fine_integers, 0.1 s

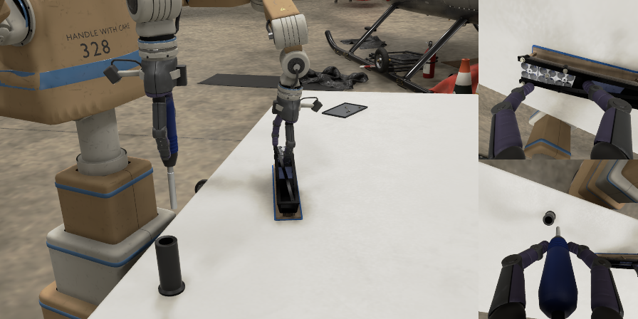R 428 -262 261, -3 1 -100, -45 89 3, 26, tips 0 -22 146, 0 21 146. L 396 232 73, -19 3 -98, 65 -74 -15, 80, tips 0 49 146, 0 -48 147. Base. Camera 953 -918 558, -47 80 -37, 87 49 -6
42790,-26219,26086,7265,-30282,-317,2610,0,-2183,14602,0,2087,14620,39628,23218,7290,-28328,-10866,2612,8044,0,4880,14569,0,-4824,14693,0,0,0

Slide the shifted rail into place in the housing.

42797,-26219,26167,7256,-30295,-303,1100,0,-642,14005,0,-370,13610,39621,23218,7236,-28348,-10874,2605,8021,0,4801,14541,0,-4795,14717,0,1,0
